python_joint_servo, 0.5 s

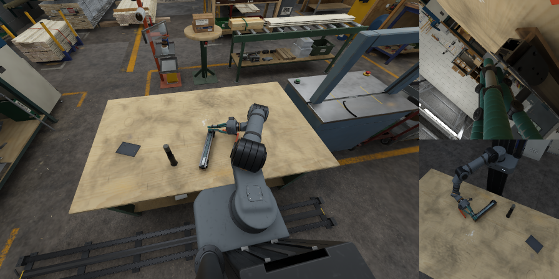R joints 7 25 95 68 48 91 -100, 649 38 81, 36 89 -29, -11 -27 -96, 9. Torso joints 824. Base. Camera 10 156 886, 55 -10 -83, -18 -98 0
arm.servo_j([0.129, 0.428, 1.664, 1.181, 0.841, 1.596, -1.749])
arm.gripper.move(0.009)
torso.move(0.824)
base.move(0.000, 0.000, 0.000)

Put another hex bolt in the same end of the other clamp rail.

arm.servo_j([0.128, 0.429, 1.660, 1.185, 0.841, 1.595, -1.749])
